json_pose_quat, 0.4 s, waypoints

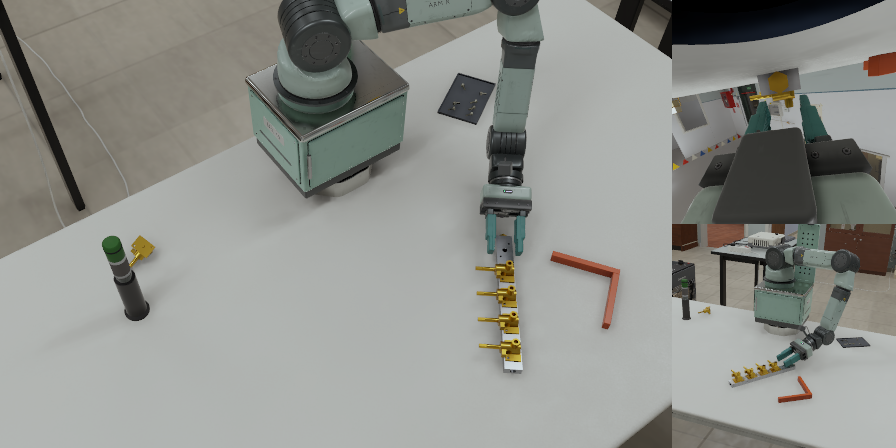R 413 132 47, 73 -60 -33, 64 77 0, 44. Camera 962 -648 1276, -50 35 -79, 57 82 0
{"arm": {"position": [0.413, 0.132, 0.047], "rotation": [0.545, 0.275, 0.767, -0.197], "gripper": 0.044}}

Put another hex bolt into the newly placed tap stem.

{"arm": {"position": [0.411, 0.134, 0.048]}}
